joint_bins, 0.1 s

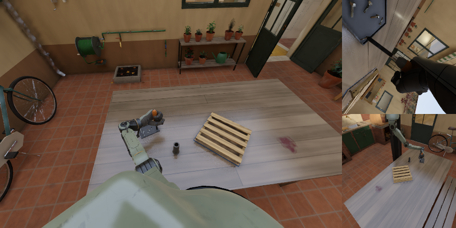R joints -83 31 52 -86 -95 7, 391 486 152, 66 -75 -4, 75 66 -2, 0, tips 44 75 123, 27 48 79, 7 48 78, -13 45 71. Torso joints 629. Base. Head 50 50. Camera 80 59 845, 41 49 -77, 76 -64 0

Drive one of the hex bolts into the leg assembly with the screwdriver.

128 125 133 128 132 125 0 128 128 128 128 128 128 128 128 128 128 128 128 128 128 128 128 128 128
